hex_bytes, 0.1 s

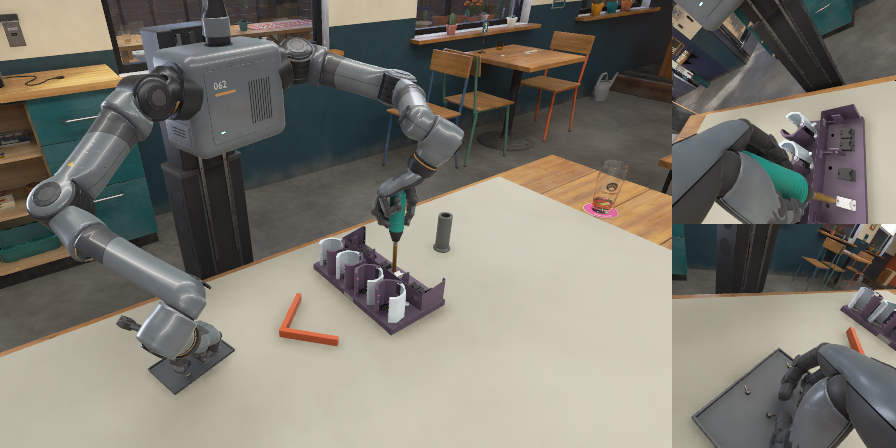R -302 712 653, -26 97 5, 41 6 91, 3, tips 17 33 108, 25 60 109, 6 43 75, -13 40 66. L 137 541 922, 9 99 -11, 97 -11 -19, 28, tips 17 -25 123, 26 -70 125, 6 -69 124, -14 -43 56. Base. Camera 731, -1 51 86, 100 1 0

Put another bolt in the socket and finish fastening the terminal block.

809803846800800800F8D80080080080080080080080080080080080080A7F882C800800800DED800800800800800800800800800800800800800800800
